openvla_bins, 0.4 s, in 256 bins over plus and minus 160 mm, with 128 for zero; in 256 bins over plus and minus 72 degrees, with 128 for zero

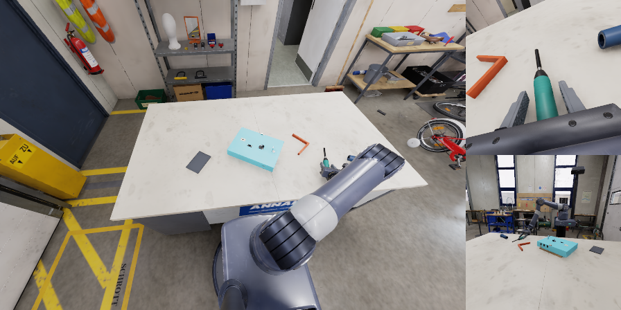R 586 63 966, 22 -43 88, 97 20 -14, 54. Base. Head -6 54. Camera 843, 0 -59 -81

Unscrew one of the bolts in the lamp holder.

122 114 101 127 127 124 131 128 128 128 128 128
